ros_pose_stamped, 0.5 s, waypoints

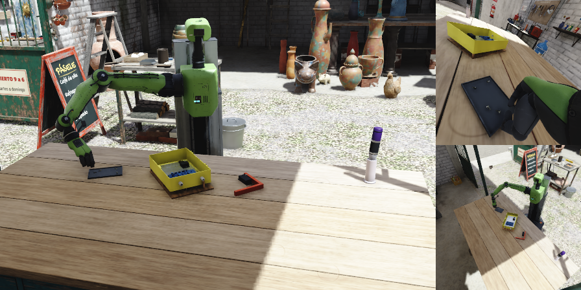R 463 -535 797, -8 14 -99, 85 52 1, 3, tips 18 34 106, 18 60 108, 6 43 74, -10 40 66. Base. Camera 2327 -191 1590, -92 11 -37, 13 99 -3
pose: {position: {x: 0.4635, y: -0.5347, z: 0.7969}, orientation: {x: -0.486, y: -0.870, z: -0.043, w: 0.067}}
gripper: {position: 0.0029}
thumb: {thumb_x: 0.0175, thumb_y: 0.0339, thumb_z: 0.1063}
index: {index_x: 0.0181, index_y: 0.0603, index_z: 0.1079}
middle: {middle_x: 0.0065, middle_y: 0.0434, middle_z: 0.0744}
ring: {ring_x: -0.0099, ring_y: 0.0401, ring_z: 0.0661}
base: {forward: 0.0000, left: 0.0000, turn_left: 0.000}

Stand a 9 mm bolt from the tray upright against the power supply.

pose: {position: {x: 0.4632, y: -0.5348, z: 0.7716}, orientation: {x: -0.486, y: -0.870, z: -0.043, w: 0.067}}
thumb: {thumb_x: 0.0176, thumb_y: 0.0339, thumb_z: 0.1063}
index: {index_x: 0.0179, index_y: 0.0605, index_z: 0.1080}
middle: {middle_x: 0.0063, middle_y: 0.0435, middle_z: 0.0742}
ring: {ring_x: -0.0099, ring_y: 0.0401, ring_z: 0.0662}
